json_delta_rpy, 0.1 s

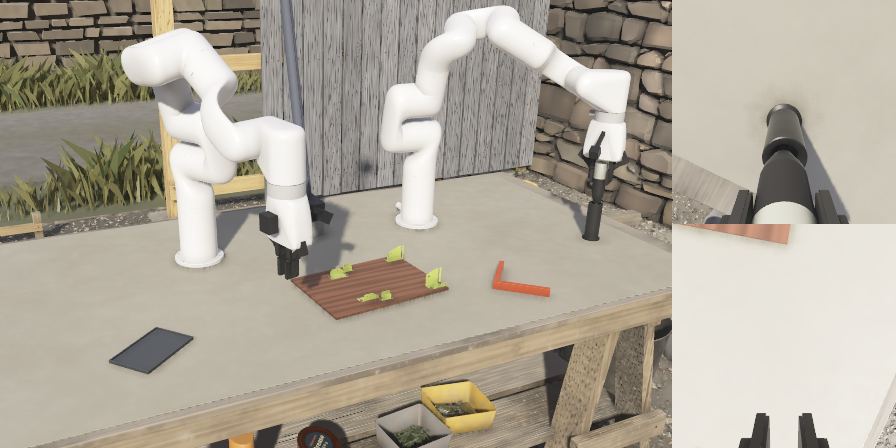R 540 -269 170, 0 0 -100, 97 25 0, 16. L 370 720 189, 0 -1 -100, -87 -49 0, 34. Camera 1772 -748 765, -84 40 -36, 43 91 1

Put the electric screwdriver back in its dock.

{"left": {"position": {"x": 0.0, "y": -0.1, "z": -3.0}, "grip": 0.22}}
